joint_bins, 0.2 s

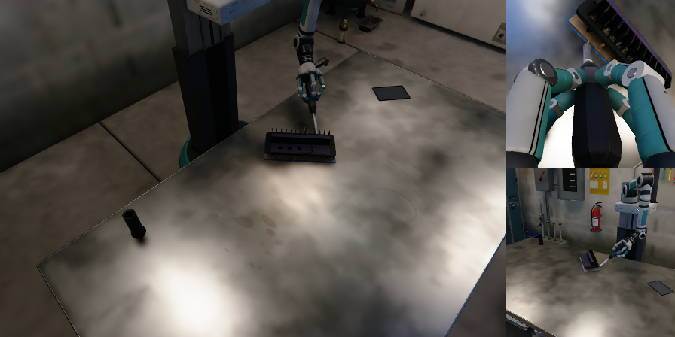R joints -35 67 118 -109 60 -67, 505 59 100, 65 -54 -53, -73 -64 -24, 26, tips 0 -20 145, 20 -6 146, 13 17 146, -13 18 145, -21 -6 145. Torso joints 832. Base. Camera 1103 -917 973, -45 47 -76, 73 69 -1

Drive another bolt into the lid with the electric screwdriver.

128 128 128 128 128 128 18 128 128 128 128 128 128 128 128 128 128 128 128 128 128 128 128 128 128 128
